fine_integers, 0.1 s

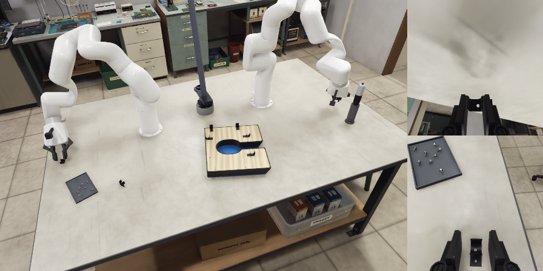R 138 -775 46, 72 -5 -69, -7 -100 -1, 34. L 251 688 64, -29 39 -87, -79 -61 -1, 19. Camera 1275 -385 923, -74 21 -64, 32 95 -6
13804,-77545,4648,28677,-1107,12221,3409,25070,68762,6406,-25478,12471,6561,1897

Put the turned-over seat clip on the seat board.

13953,-77561,5148,30288,-1182,7705,3409,26763,64589,8487,-26123,13721,4654,938
